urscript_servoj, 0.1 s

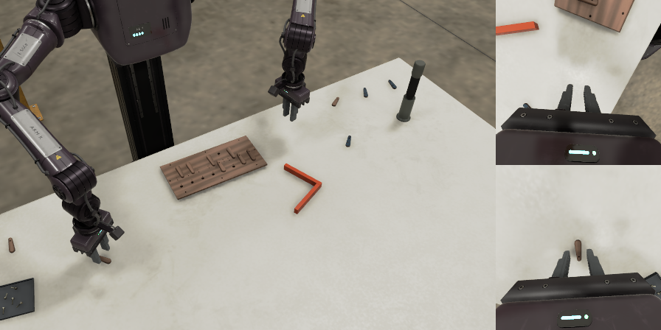R joints 84 49 -107 70 -68 3 -106, 541 -366 35, 0 0 -100, 62 -78 0, 32. L joints 94 73 -110 115 -75 -6 51, 389 328 92, 0 -1 -100, -98 -18 0, 21. Torso joints 713. Base. Camera 1348 -391 1148, -58 34 -74, 51 86 0
servoj([1.4624, 0.8522, -1.8652, 1.2216, -1.1874, 0.0549, -1.8546]) # right
rq_move(181) # right
servoj([1.6455, 1.2765, -1.9265, 2.0118, -1.3004, -0.1008, 0.8937]) # left
rq_move(206) # left
set_torso([0.713])
set_base([0.000, 0.000, 0.0000])

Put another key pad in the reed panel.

servoj([1.4568, 0.8485, -1.8666, 1.2135, -1.1817, 0.0558, -1.8579]) # right
servoj([1.6456, 1.2757, -1.9264, 2.0110, -1.3010, -0.0999, 0.8938]) # left
